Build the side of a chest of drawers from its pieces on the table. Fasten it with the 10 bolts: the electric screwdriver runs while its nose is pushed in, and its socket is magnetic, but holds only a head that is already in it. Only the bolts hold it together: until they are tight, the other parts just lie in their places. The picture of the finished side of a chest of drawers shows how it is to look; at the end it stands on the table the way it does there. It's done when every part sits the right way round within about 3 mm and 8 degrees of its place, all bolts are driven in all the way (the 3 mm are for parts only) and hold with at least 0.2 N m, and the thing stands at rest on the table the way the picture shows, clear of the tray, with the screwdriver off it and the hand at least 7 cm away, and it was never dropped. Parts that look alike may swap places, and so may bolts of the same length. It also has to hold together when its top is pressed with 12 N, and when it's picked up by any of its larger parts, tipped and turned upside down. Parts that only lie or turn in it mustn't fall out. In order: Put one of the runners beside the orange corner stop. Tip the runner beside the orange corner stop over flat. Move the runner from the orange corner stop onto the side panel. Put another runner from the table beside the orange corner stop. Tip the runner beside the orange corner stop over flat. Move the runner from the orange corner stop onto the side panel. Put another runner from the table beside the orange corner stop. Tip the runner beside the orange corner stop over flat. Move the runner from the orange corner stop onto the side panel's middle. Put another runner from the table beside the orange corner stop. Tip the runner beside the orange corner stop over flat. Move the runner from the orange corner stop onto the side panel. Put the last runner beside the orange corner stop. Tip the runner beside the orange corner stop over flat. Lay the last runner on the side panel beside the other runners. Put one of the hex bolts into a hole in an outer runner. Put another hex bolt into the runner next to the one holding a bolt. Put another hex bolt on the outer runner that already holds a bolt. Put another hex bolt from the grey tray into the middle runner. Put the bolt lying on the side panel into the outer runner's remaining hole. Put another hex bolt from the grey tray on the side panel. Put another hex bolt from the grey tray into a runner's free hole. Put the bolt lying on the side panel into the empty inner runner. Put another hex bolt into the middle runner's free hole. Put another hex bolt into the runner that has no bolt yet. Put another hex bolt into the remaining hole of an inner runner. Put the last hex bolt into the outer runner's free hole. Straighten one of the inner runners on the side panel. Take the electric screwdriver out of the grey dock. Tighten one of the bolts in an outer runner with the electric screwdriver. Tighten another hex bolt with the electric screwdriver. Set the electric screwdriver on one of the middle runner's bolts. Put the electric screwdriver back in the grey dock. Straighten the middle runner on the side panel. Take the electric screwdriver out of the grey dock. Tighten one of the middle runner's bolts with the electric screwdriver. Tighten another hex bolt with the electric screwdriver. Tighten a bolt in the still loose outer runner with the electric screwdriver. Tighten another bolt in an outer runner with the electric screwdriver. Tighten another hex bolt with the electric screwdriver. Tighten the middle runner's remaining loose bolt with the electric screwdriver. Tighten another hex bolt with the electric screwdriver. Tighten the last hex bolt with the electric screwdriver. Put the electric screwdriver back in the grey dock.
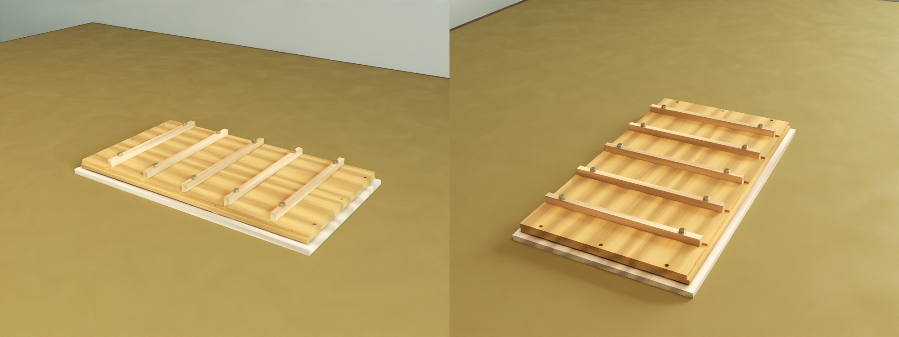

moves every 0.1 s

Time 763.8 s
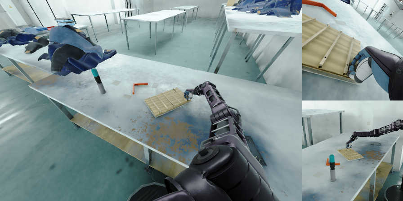C545 R567639394478597494473500596000t515531589i516547590m506536557r492535551l483534546e575590309 E466544

Rt500501501e496505501
Rt500502500i500498500
Rt500502500m500501499r499500499l500500499
R499500499t500502500i500498500m500501498r499500498l500500498
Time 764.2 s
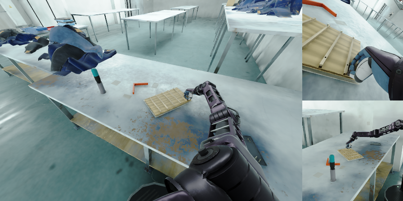C545 R567639394478597494473500596000t515533589i516546590m506536557r492535551l483534546e574591309 E466544

Rt500502500
Ri500498500m500500498r500501499
Rt500502500r500501499l500501499
hold
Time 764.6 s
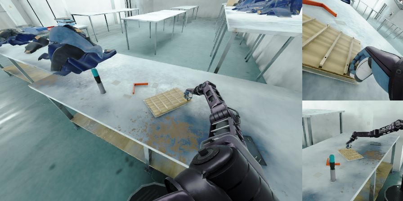C545 R567639394478597494473500596000t515534589i516544590m506537555r491536549l482534544e574591309 E466544

R499501499i500498499
Rt500502500
hold
hold
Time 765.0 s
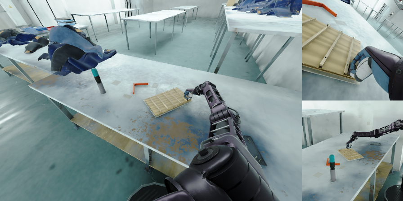C545 R567639394478597494473500596000t515536588i516543590m506537554r491536548l482535544e574591309 E466544

hold
R500500499i500499500
R500497499t500500501i500500501
R499494499t500499501m500500501r500499501l500499501
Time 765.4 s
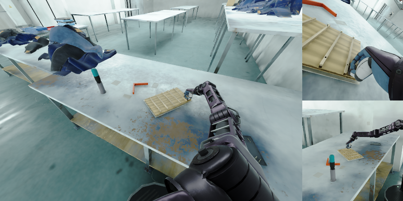C545 R567639394478597494473500596000t515536588i516542590m506537554r491536548l482535544e574591309 E466544

R499488499m500500502
R499483499r500499502l500499502
R499478499m500500502
R499476498r500500502e504494499
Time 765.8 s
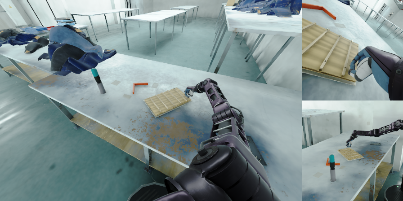C545 R567633394478597494473500596000t515536589i516543591m506537556r491535550l482534546e577589308 E466544

R499477498m500500502
R498483499l500500501
R499490499
R499496499
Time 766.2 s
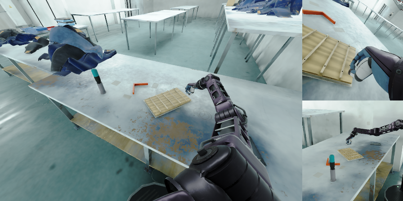C545 R567626394478597494473500596000t515536589i516543591m506537558r491535551l482534547e578588308 E466544

Rt500500501
hold
Rr500500501
hold
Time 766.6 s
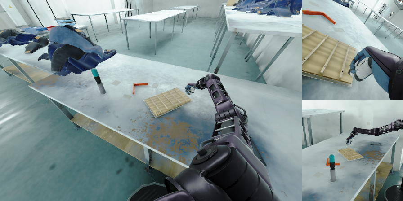C545 R567626394478597494473500596000t515536589i516543591m506537558r491535552l482534547e578588308 E466544

hold
hold
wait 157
R499499492
R499499483m499500501
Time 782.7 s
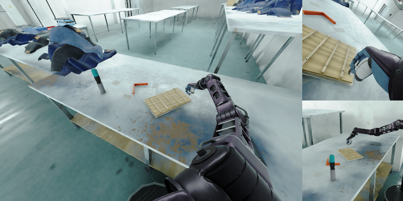C545 R567626393478597494473500596000t515536589i516543591m506537558r491535552l482534547e579588307 E466544

R497501471l500500501
R496502461
R496504455
R497505455499500500500
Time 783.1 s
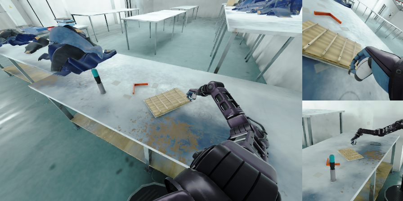C545 R565628376479598494473500596000t515536589i516543591m505537559r491535552l482534548e588592293 E466544

R499507463
R499509474
R499514485r500499501
R499518494
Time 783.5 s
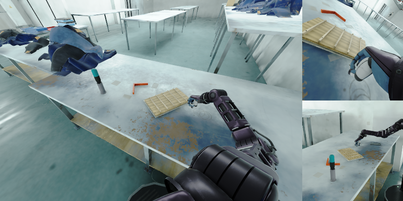C545 R565632367479597494473500596000t515536589i516543591m505537559r491534553l482534548e591598282 E466544

R500520499
R500520500
R500518500
R500514499
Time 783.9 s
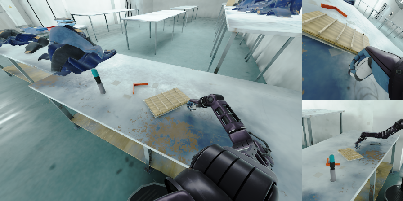C545 R566640367478597493473501596000t515536589i516543591m505537559r491534553l482534548e589600281 E466544

R499510499
R499507500
R499504500
hold
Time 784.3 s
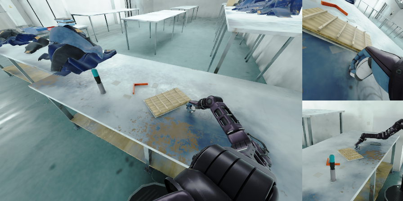C545 R566643367478597493473501596000t515536589i516543591m505537559r491534553l482534548e588602281 E466544

hold
R499499500
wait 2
Rt500499500i500501500m500500501
Rt500496501i499504501r500500501l500499501
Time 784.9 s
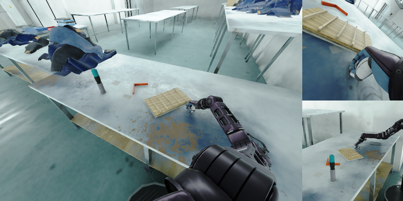C545 R566643367478597493473501596000t515536589i516543591m505537559r491534553l482534548e588602281 E466544

Rt500492501i499507501m500500502r500500502l500499502
Rt500491501i499508500
Rm500500502
hold
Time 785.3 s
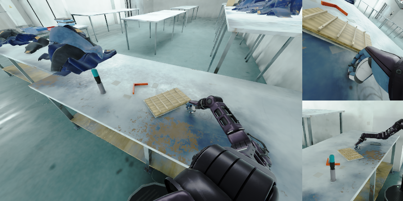C545 R566643367478597493473501596003t515528590i515551591m505537561r491534555l482533550e588602281 E466544

hold
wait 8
R501496499
R503493499t500502500
R506491499t500506498i500496498m500500499r500500499
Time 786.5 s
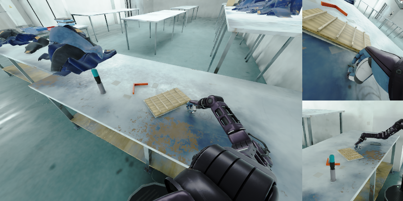C545 R566642367478597493473501596005t515527590i515552591m505537562r491534555l482533550e588601281 E466544

R508491500t501510495i501492496m500500497r500500498l501501498
R511492500t502514493i503488494r500500497
R511494500m500500497l501500498
R507496500t499493504i498505504m500500503r500500502l500500502
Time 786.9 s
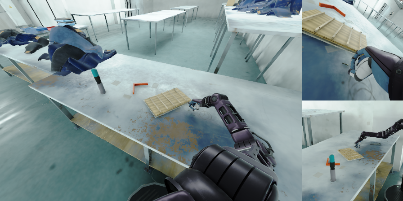C545 R571639367478597493473501596000t516536587i519545588m505537559r491534553l483533548e590599281 E466544

Rr500500502l500500501
Rl500500502
Rr500500501
hold
hold
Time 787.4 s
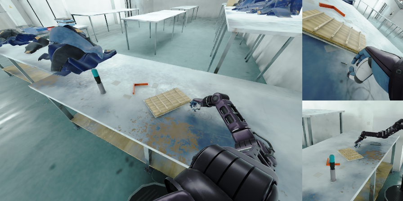C545 R571638367478597493473501596002t514529590i515550592m505537562r491534555l482533550e590599281 E466544

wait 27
R498500500t500499500i500501500
R495502499
R493504499500501499500
R490505500500502500500
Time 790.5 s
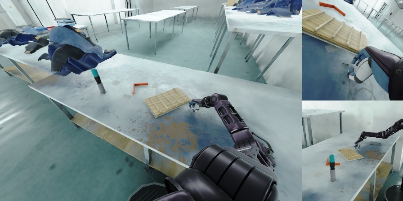C545 R570639367479597493473501596004t514528591i515551592m505537563r491534555l482533550e589600281 E466544

R489506501500503500500
R490506500
R492506499
R495505500500501500500
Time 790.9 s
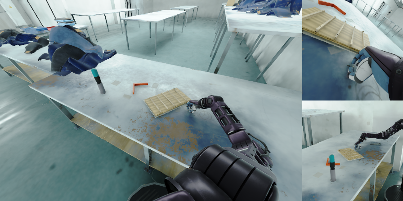C545 R566642367479597494476501597004t514528591i515551592m505537563r491534555l482533550e588601281 E466544

R498504501
R499504500
R499503500
hold
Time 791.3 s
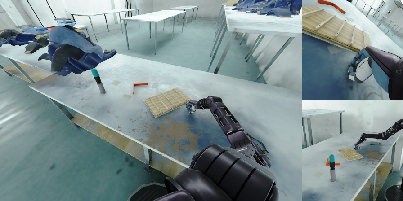C545 R566643367478597494477501597004t514528590i515551592m505537563r491534555l482533550e588602281 E466544

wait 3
Ri499500500
hold
hold
Rt500505500i500495500
hold
Ri501495500
R499501499t500503500i501495500
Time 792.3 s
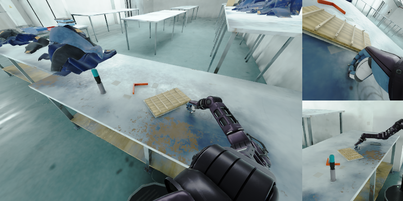C545 R566644368478597494477501597000t514532590i516547592m505537562r491534555l482533550e588602281 E466544

Ri501495500
Rt500503501
Rt501500499i500499499m500500499
Ri500499498m500500498r500500498l500500498
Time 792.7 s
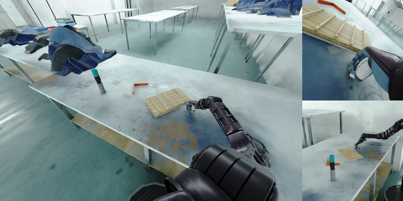C545 R566643368478597494477501597000t514533591i516544592m505537562r491534555l482533550e588602281 E466544

Rm500500497
Rr500500497l500500498
Rt500502500i500499500m500500497l500500498
Rr500501498
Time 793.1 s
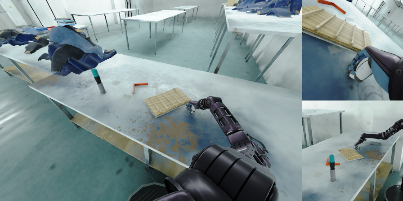C545 R566644367478597494477501597000t515533589i516544591m505537559r491534552l482533547e588602281 E466544

R499499500t500501500
R499497500
R499493500
R499487500
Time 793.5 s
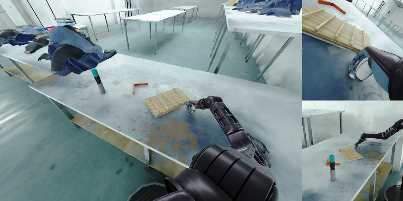C545 R566643367478597494477501597000t515533590i516544591m505537558r491535551l482533547e588602281 E466544

R499482499m500500501
R500479499r500500501
R501477499
R501475500l500500501
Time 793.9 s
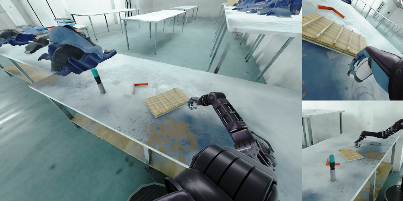C545 R566634367479597494477501597000t515533590i516544591m505537558r491535552l482533547e590599281 E466544

R500476500
R499481500
R498486500
hold
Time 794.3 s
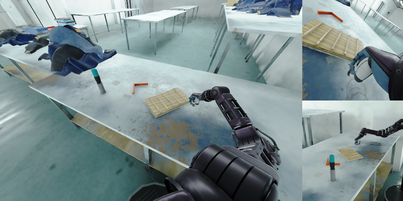C545 R566626367479597494477501597000t515533590i516544591m505537558r491535552l482533547e592596282 E466544

R499498499
hold
hold
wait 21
B499499499
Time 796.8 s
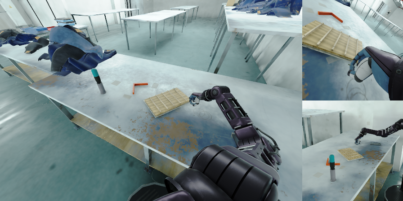C545 R566626367478597494477501597000t515533590i516544591m505537558r491535552l482533547e592596282 E466544

B491494491
B478486480
R503499498t499501500 B466480469
B461477464
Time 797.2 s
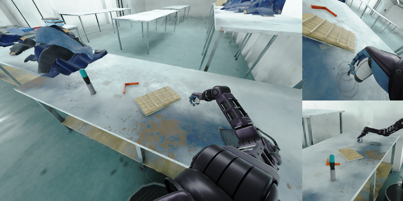C545 R567626367478597494477501597000t514533590i516544591m505537558r491535552l482533547e589596284 E466544

B463477466
Rt500501500 B471482474
B485491486
B492494492
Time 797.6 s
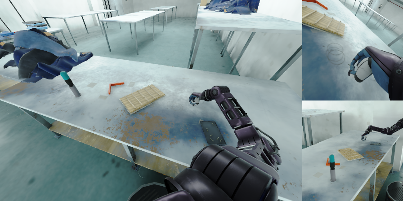C545 R565626367478597494476501597000t514533590i516544591m505537558r491535552l482533547e589596283 E466544

R494500502500500499500 B486487485
B474478474
B466471466
B464469464
